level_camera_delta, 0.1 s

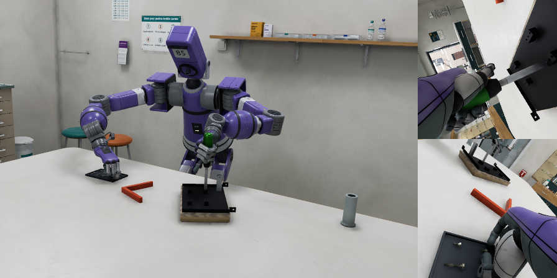R -364 559 1591, 7 99 -8, 66 -11 -74, 6, tips 17 32 107, 18 62 108, 6 44 74, -10 40 66. L 40 403 1358, 49 36 -79, 87 -9 49, 0, tips 63 -97 79, 21 -31 73, 5 -28 61, -11 -25 58. Base. Camera 1324, 1 23 97, 100 -4 0

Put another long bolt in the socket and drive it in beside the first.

R500504499500500500499t500500500i500500500m500500500r500500500 L500503500500500499500t502501501i500500494m500497497r499496495
